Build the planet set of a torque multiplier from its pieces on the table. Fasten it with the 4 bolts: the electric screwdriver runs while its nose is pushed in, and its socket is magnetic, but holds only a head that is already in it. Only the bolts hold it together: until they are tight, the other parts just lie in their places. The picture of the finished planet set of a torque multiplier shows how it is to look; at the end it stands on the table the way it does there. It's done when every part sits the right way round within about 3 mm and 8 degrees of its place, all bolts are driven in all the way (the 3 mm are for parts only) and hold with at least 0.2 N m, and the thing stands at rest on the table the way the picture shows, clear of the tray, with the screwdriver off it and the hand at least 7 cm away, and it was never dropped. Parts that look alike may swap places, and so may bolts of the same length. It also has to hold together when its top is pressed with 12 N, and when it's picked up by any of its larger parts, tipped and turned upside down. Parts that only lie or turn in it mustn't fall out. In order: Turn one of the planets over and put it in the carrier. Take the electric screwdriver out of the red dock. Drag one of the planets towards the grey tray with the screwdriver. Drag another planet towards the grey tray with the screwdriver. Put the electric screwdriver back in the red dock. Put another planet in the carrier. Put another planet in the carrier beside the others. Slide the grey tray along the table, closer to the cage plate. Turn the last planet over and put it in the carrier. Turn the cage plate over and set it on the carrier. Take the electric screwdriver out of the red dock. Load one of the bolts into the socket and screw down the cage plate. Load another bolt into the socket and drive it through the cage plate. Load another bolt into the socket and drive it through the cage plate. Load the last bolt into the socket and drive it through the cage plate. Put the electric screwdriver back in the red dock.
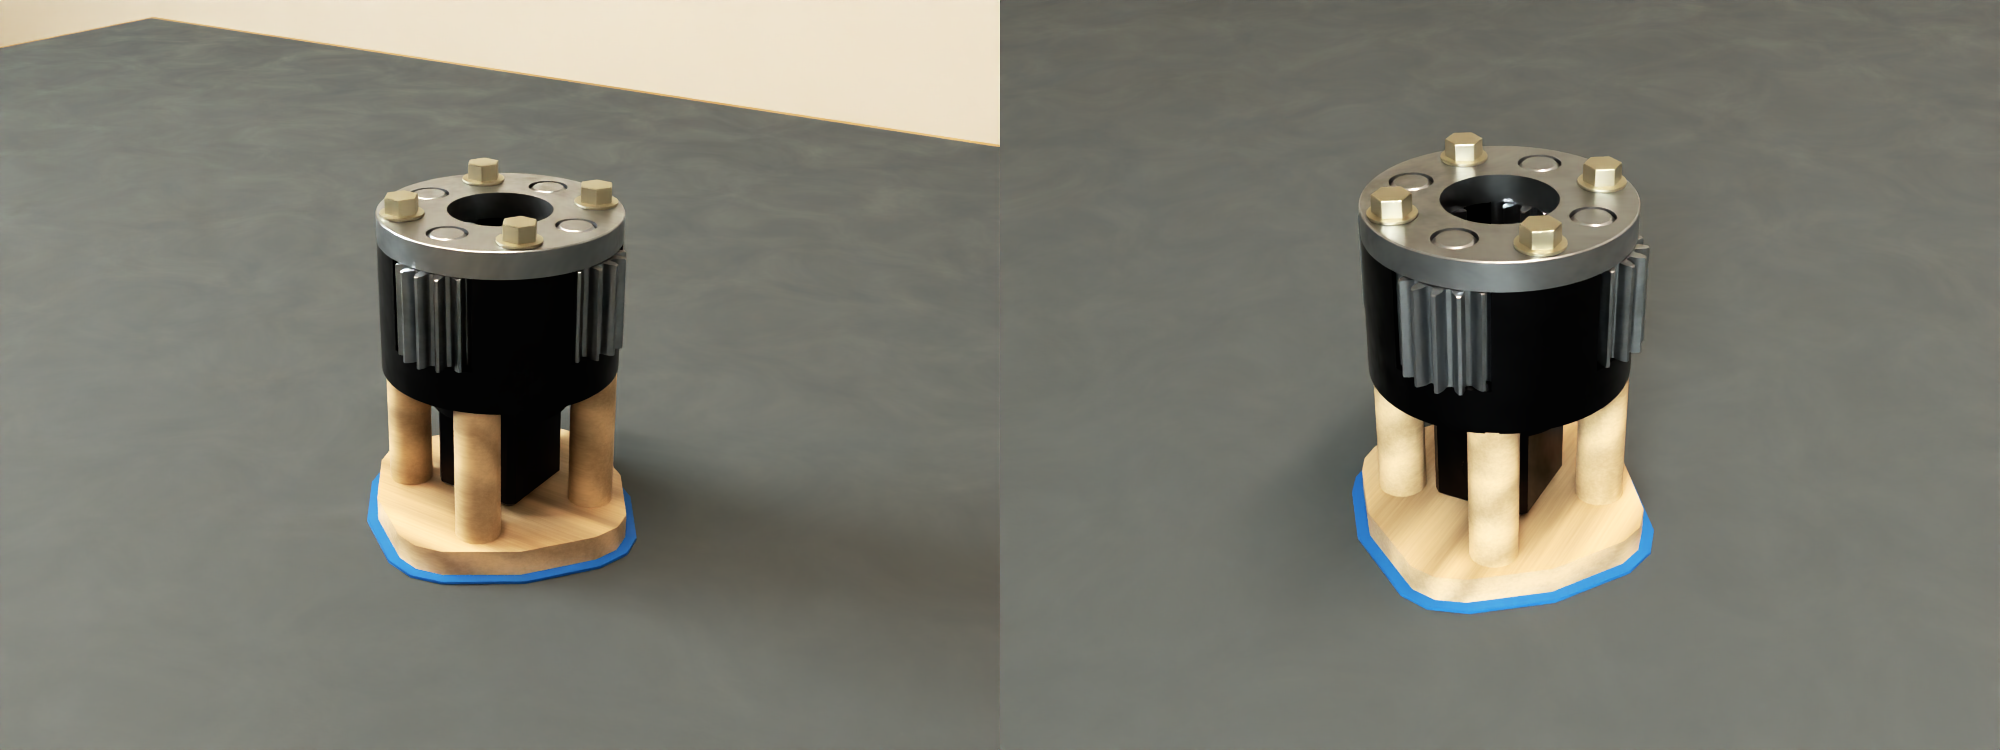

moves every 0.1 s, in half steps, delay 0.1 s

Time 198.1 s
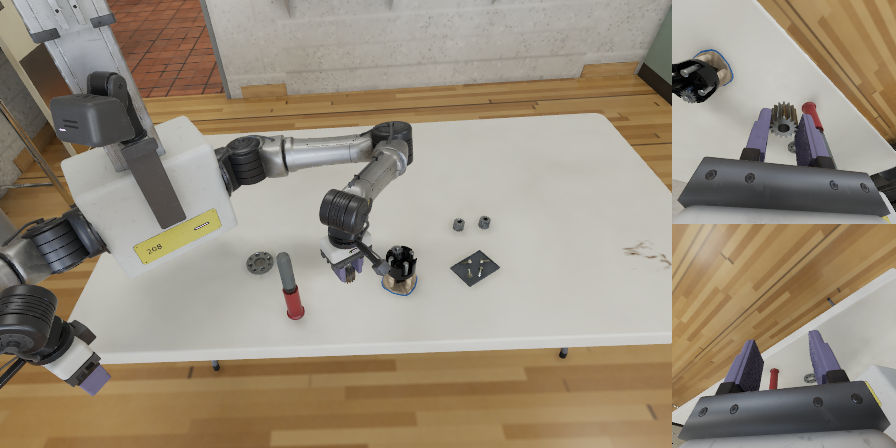C546 R384663322501600500412500548056e305632309 L496679385501600499414500449031e527649458

hold
hold
hold
hold
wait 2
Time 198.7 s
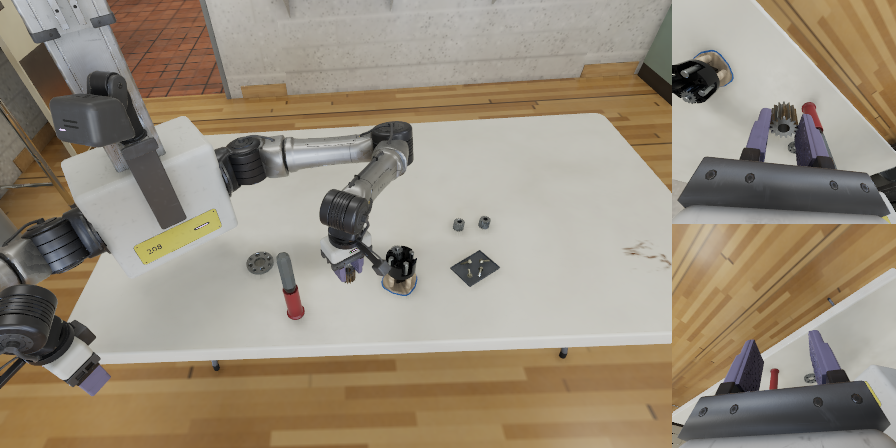C546 R385663322501600500412500548056e305632309 L496679385501600499414500449031e527649458

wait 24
L508502510500502500500
L519504525500504500500
L537506542500506500500
L554506556500510500500
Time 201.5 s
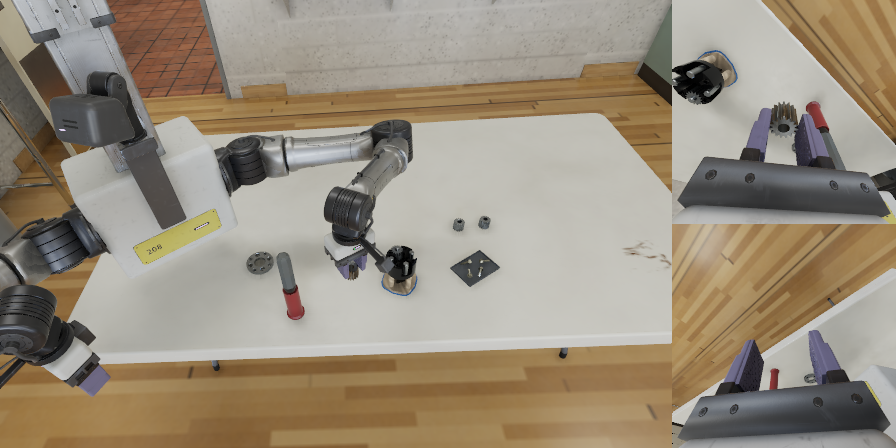C546 R385663321501600500412500548056e305632309 L501680390501600499413500451031e527651465

L561508563500516500500
L560512568501518498500
L559516566501518498500
L558518564500518500500
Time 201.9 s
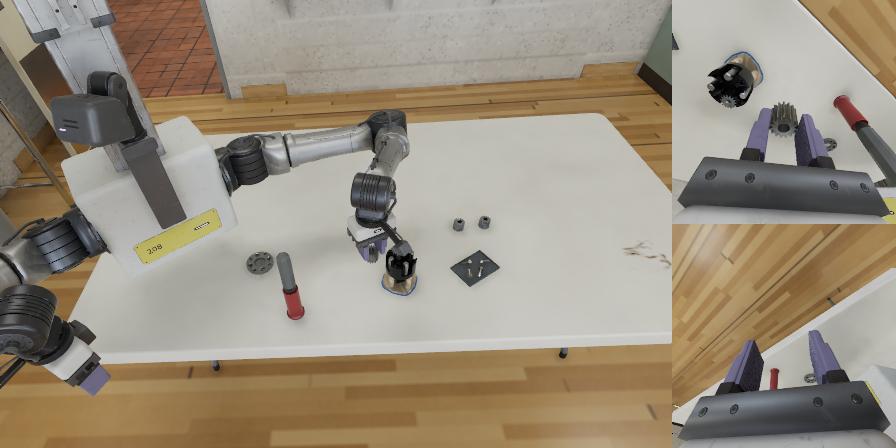C546 R385663322501600500412500548056e305632309 L514682404501600499407501462031e525654482

L556524557500514500500
L550534548501510498500
L535540534501508498500
L518540517
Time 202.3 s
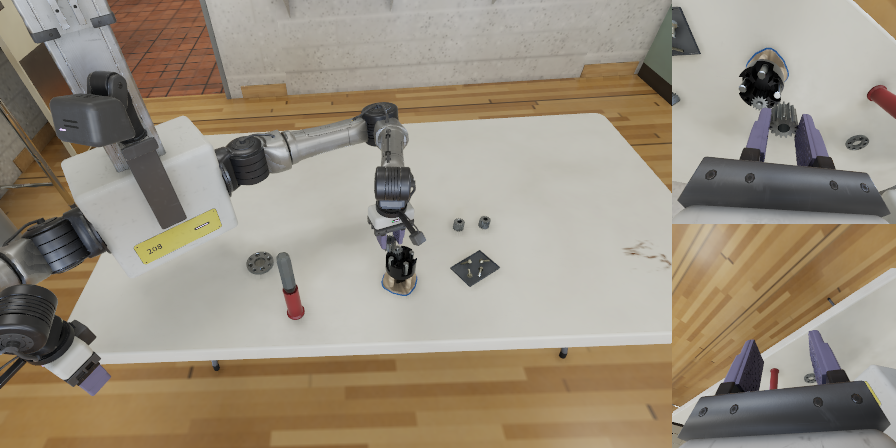C546 R385663322501600501412500548056e305632309 L524691415501600499404501471031e521657494

L507528504
L502512501
L500502500
hold
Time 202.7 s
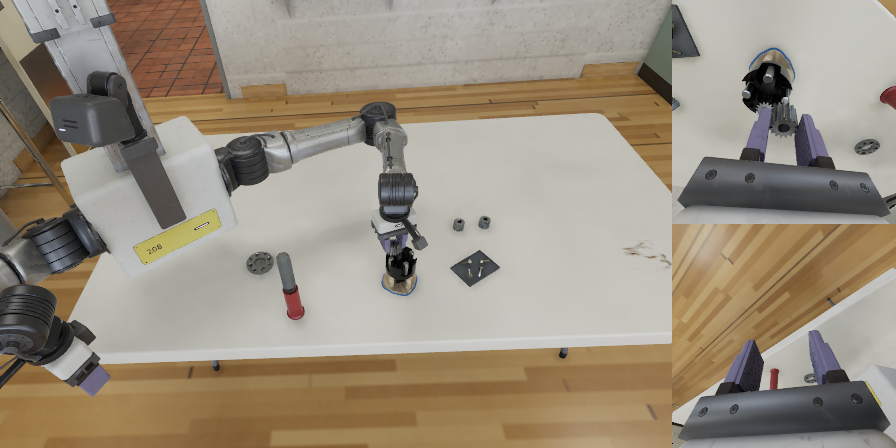C546 R385663322501600500412500548056e305632309 L525693415501600499404501471031e521657495

hold
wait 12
L501508498
L499524497
L498534496
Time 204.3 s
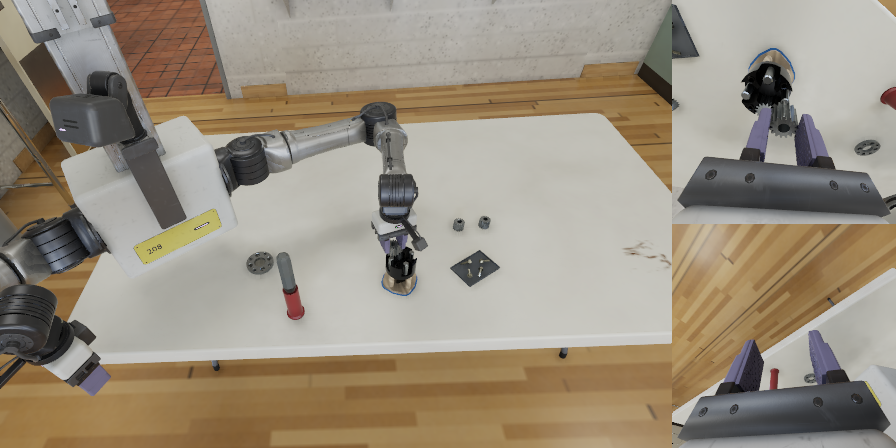C546 R385663322501600500412500548056e305632309 L525696415501600500404501471031e521658495

L498530499
L499526502
L499528502
L500532500
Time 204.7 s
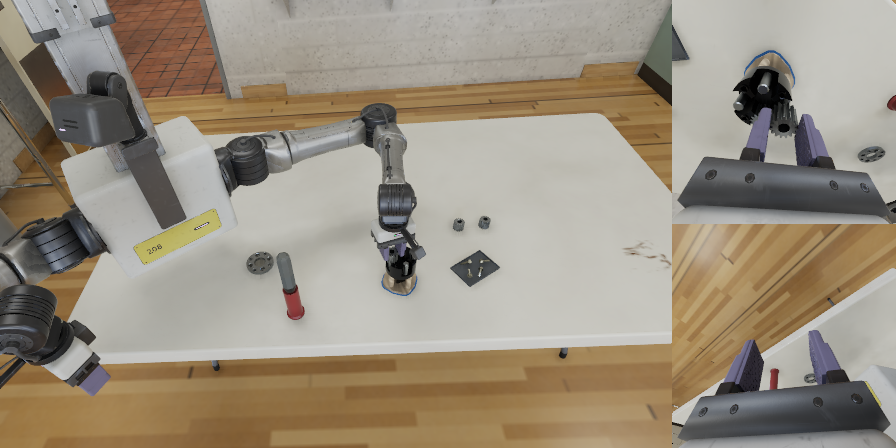C546 R385663322501600500412500548056e305632309 L524702415501600499404501471032e521659495

L500536500
L501530498
L501516498
hold
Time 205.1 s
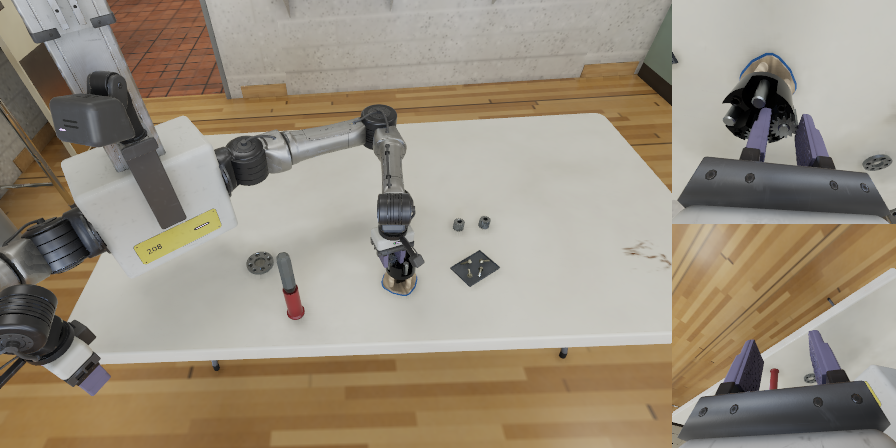C546 R385663322501600501412500548056e305632309 L524708415501600499404501471032e521660495

hold
hold
hold
L501504498500500500514
L501504498500500500507
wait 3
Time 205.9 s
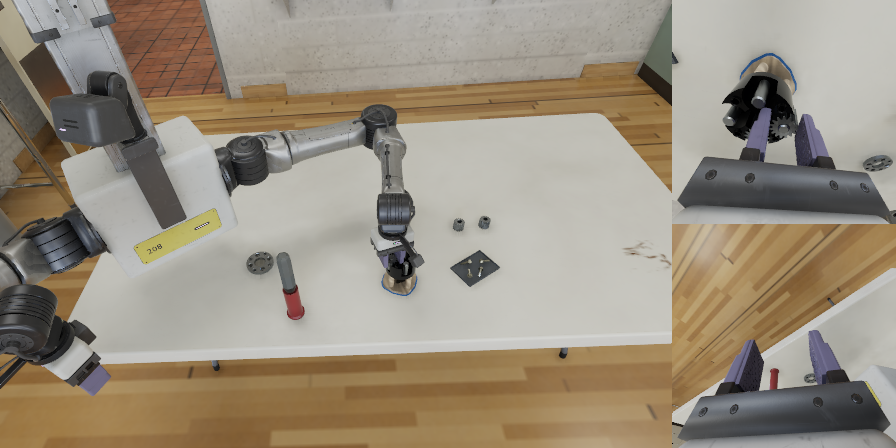C546 R385663322501600500412500548056e305632309 L524708415502600499404501471038e521660495

hold
hold
hold
hold
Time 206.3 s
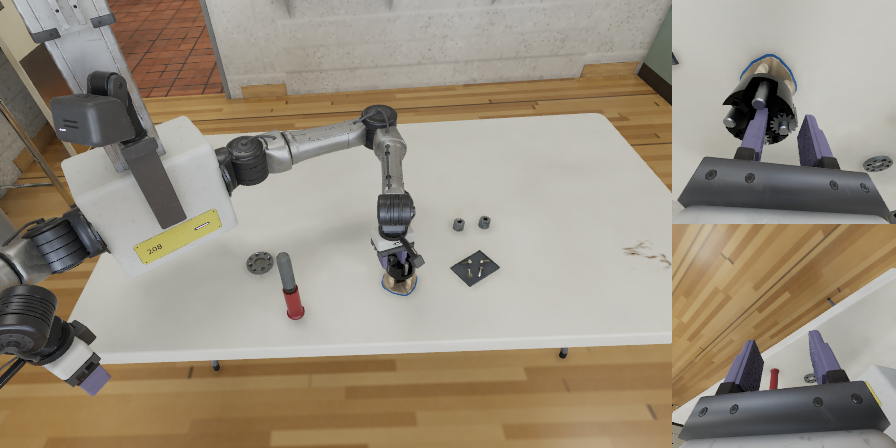C546 R385663322501600500412500548056e305632309 L524708415502600500404501471038e521660495

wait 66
L502494501
L505470503
L517452514499500502504
L544460532
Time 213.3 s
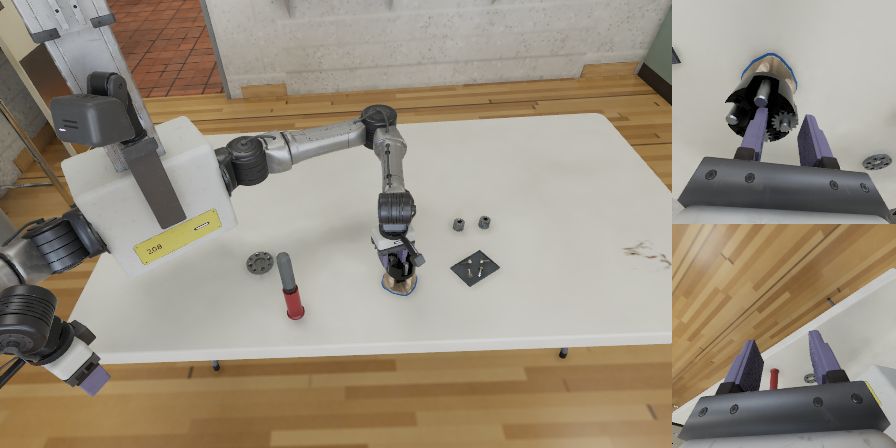C546 R385663321501600500412500548056e305632309 L525704415501600499404501471039e520659497

L567480548500500500500
L578492556
L581500555
L582508553500502500500
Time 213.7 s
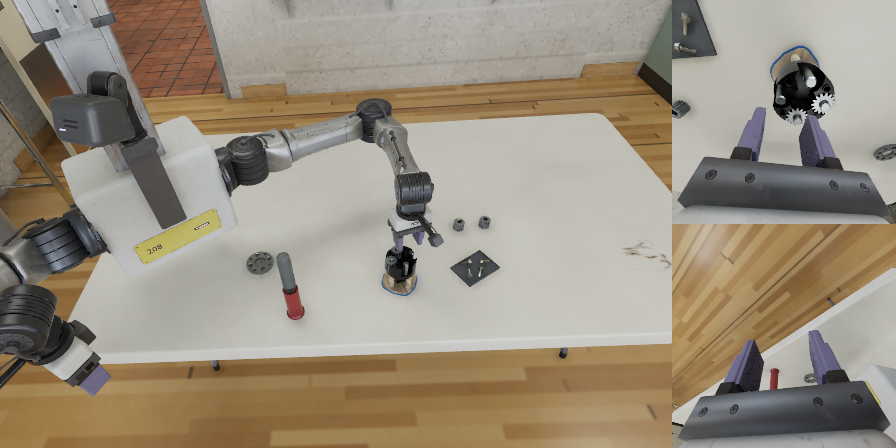C546 R385663322501600501412500548056e305632309 L540700426501600499404500471043e517658504

L582512551
L580512549
L580508549
L582510551
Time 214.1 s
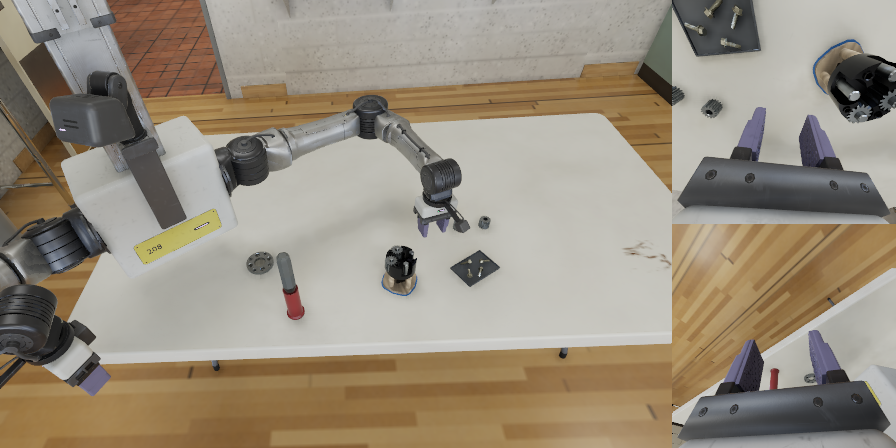C546 R385663322501600500412500548056e305632309 L559702438500600499404500472043e516658507

L581512552501502498504
L578512553
L577512554
L579512554
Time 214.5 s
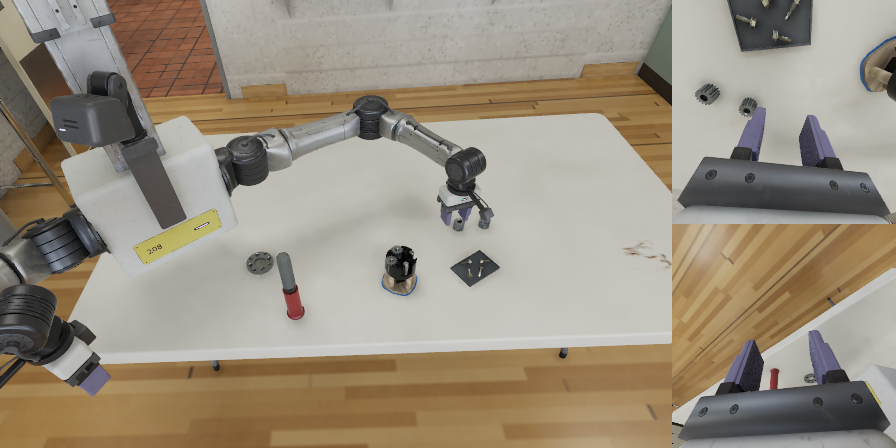C546 R385663322501600500412500548056e305632309 L576705450500600499404500473046e516659505

L582512553498502499500e514498473
L582514553
L581522552
L568538546
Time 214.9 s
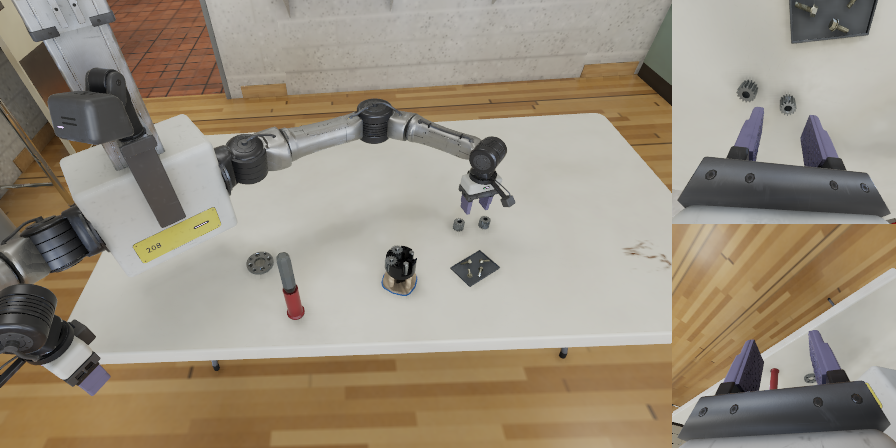C546 R385663322501600500412500548056e305632309 L592707461500600498404500474047e520660498

L550546534501500498503e516510455
L528550516
L511542502
L501526498
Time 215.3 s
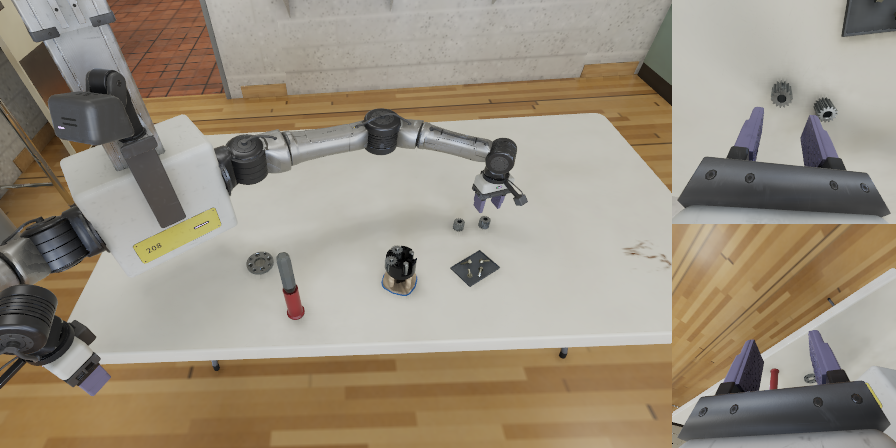C546 R385663322501600500412500548056e305632309 L601717467500600498404500474047e523663490

L501508498501500498496
hold
hold
L498500499500500500506
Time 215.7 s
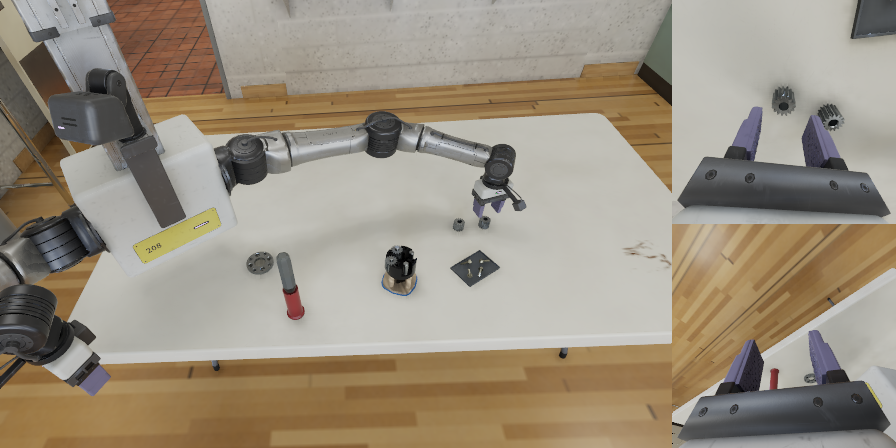C546 R385663322501600500412500548056e305632309 L601719467501600499404501474050e523663490

hold
hold
hold
hold
hold
L500500500
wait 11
L501506498
L505522496
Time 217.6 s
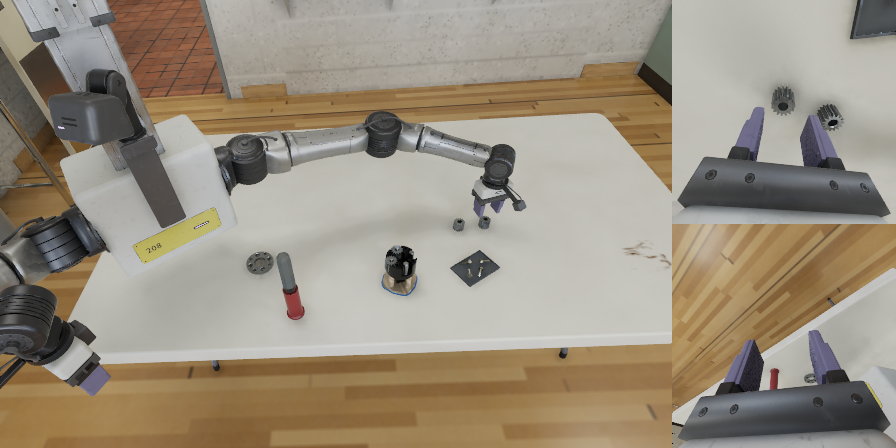C546 R385663322501600500412500548056e305632309 L601719467501600499404501474046e523663490

L506530495
L504528493
L502524497
L499522497
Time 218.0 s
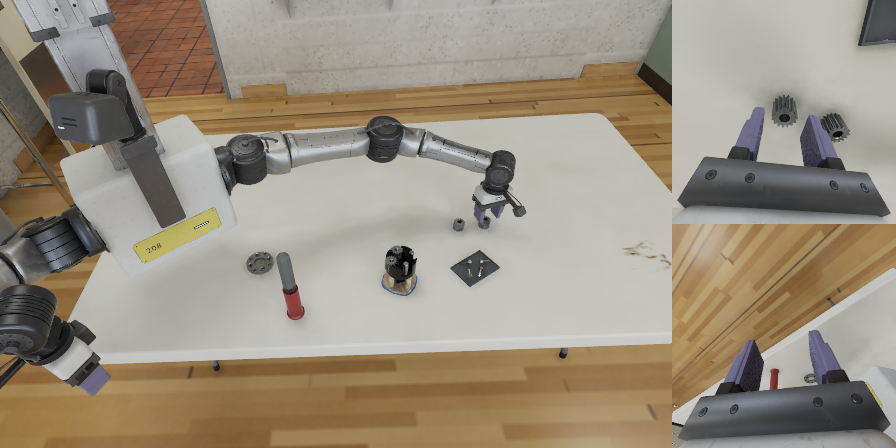C546 R385663321501600500412500548056e305632309 L602725466501600499404500474046e523666486

L498516499
L498508499
hold
hold
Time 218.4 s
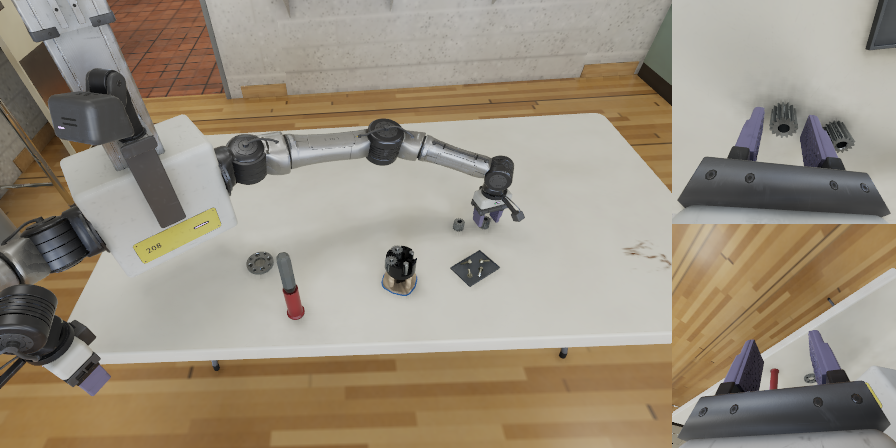C546 R385663322501600500412500548056e305632309 L601728466501600499404501474046e523666486

L500500500500500500474
L500500500
hold
hold
hold
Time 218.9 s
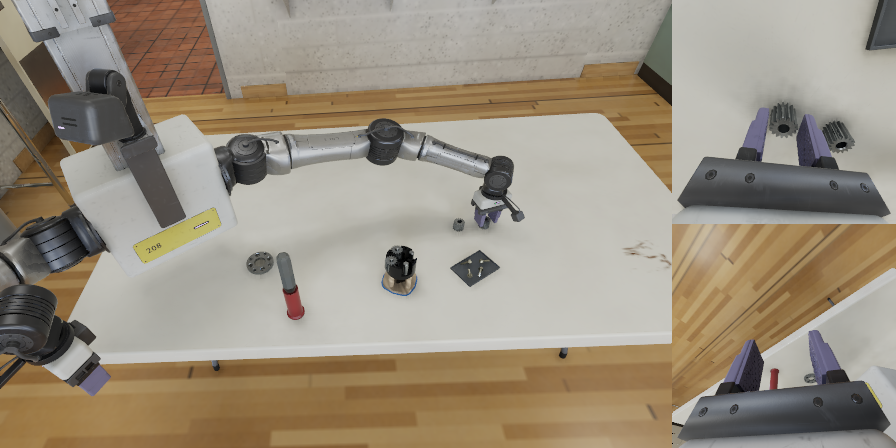C546 R385663322501600500412500548056e305632309 L601728466501600499404501474032e523666486

hold
hold
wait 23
L498484499
L497462498
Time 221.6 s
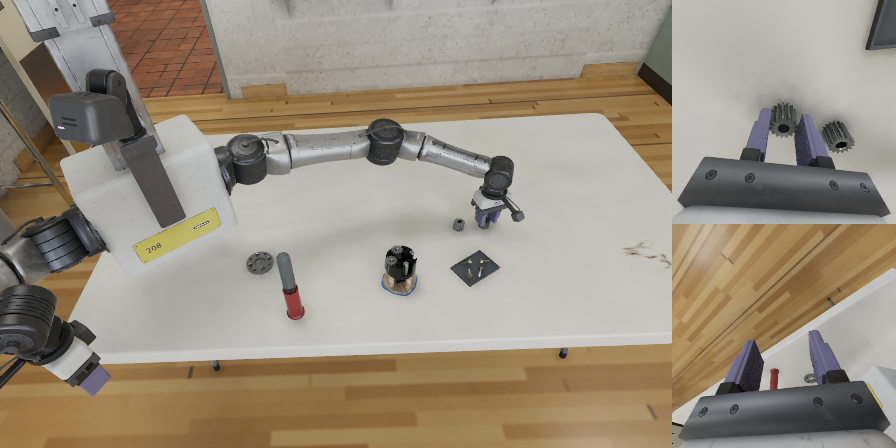C546 R385663321501600500412500548056e305632309 L601726465501600499403501474031e523666487

L482442488
L459436472
L439442458
L429452452499498502500
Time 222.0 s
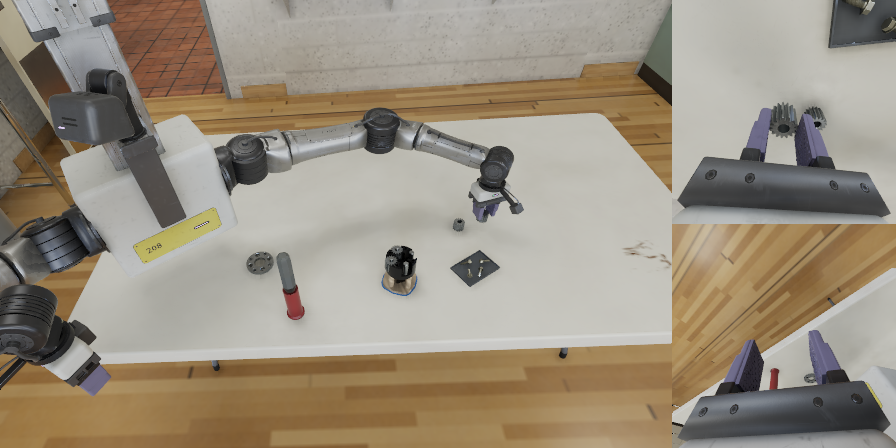C546 R385663322501600501412500548056e305632309 L593714460502600499404501474031e520661497

L424458448
L424460444
L427458441
L425460440
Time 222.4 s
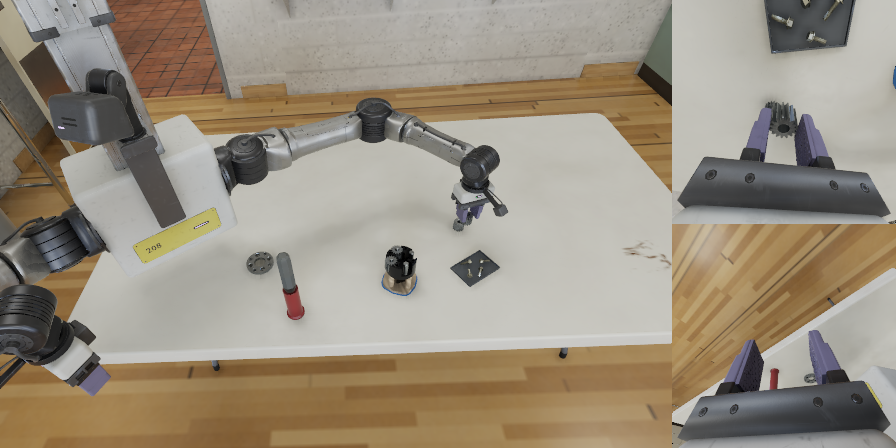C546 R385663322501600501412500548056e305632309 L575704446501600499404501473031e517658503

L424460441499498502500
L427462443
L426464445
L423466446
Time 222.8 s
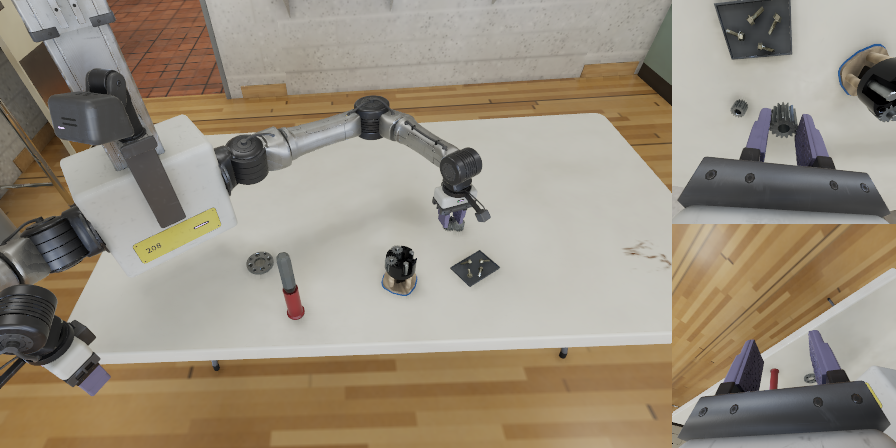C546 R385663322501600500412500548056e305632309 L561697436501600499404501472032e517658504

L422466444500498500500
L417466444
L421472446
L427484448501500503500e512492472
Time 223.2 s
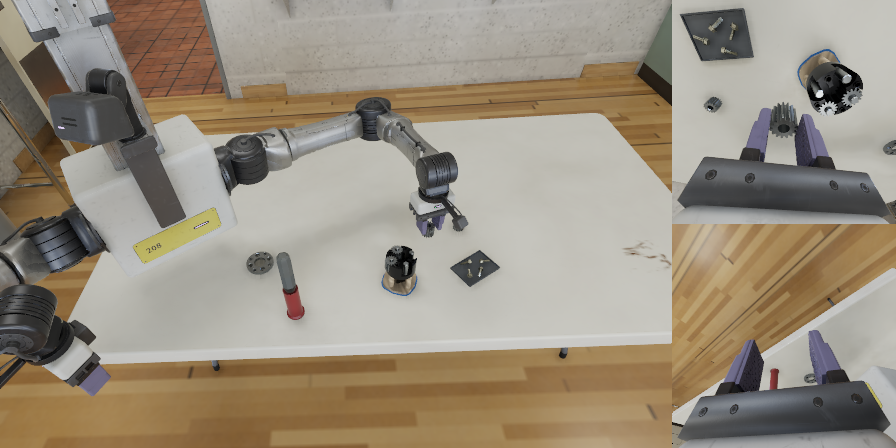C546 R385663322501600500412500548056e305632309 L545690424502600499404502471032e519657500

Re500504500 L446502461
L473526479e504500491
Re502508501 L490530493
L498512499e499494502
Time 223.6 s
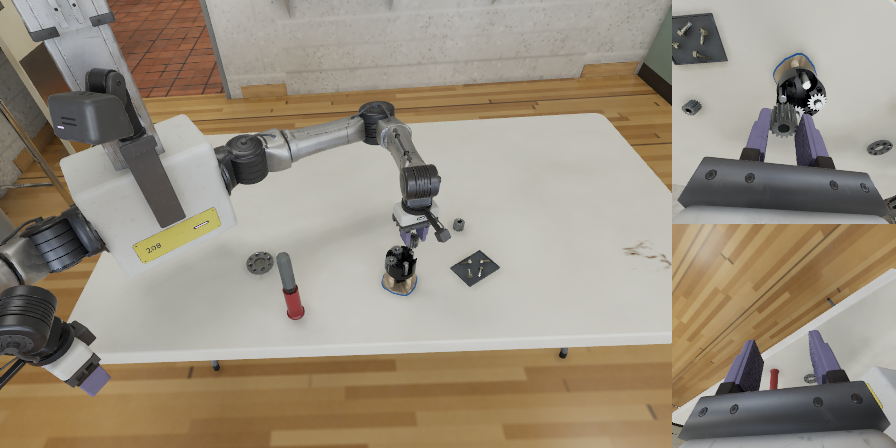C546 R385663321501600500412501548056e305632309 L537693419501600499404501471032e520658497

Re502506501
Le499490502
Re502508501
L500498500e499490502
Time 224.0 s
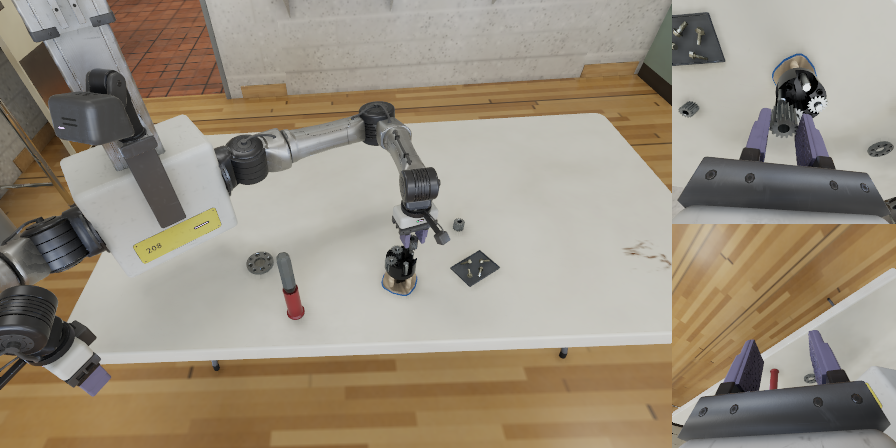C546 R385663321501600500412501548056e305632309 L537694419501600499404501471032e520658498

Re500506500
Le499490502
Re502508501
Le499492502
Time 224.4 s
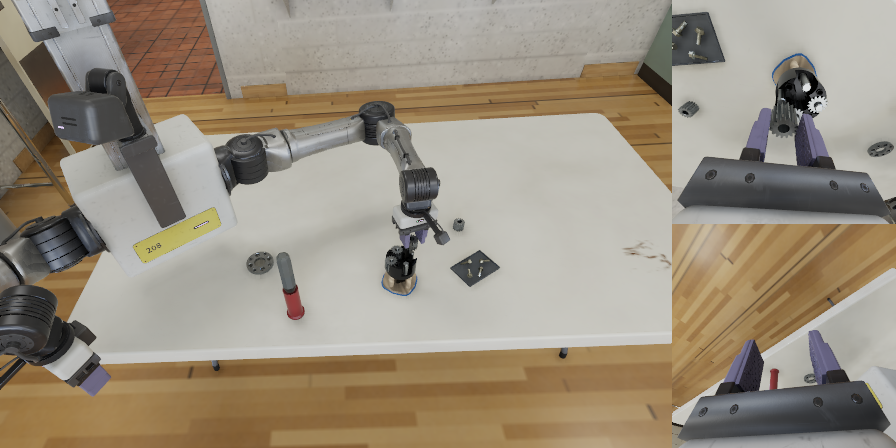C546 R385663321501600500412500548056e305632309 L537694419501600499404501471032e520658498

Re502506501
Le499490502
Re500508500
Le499490502
